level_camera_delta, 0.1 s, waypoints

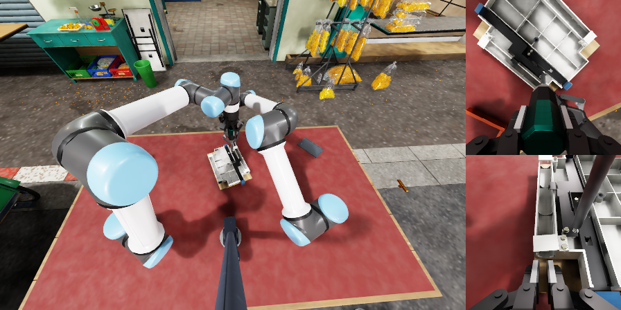R 6 822 644, 29 64 -71, -92 0 -38, 8. L -8 619 577, 0 100 -2, -90 1 45, 33. Camera 852, 0 83 56, 100 0 0

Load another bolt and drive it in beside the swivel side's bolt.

R499504497500502501501 L500500500500500500467
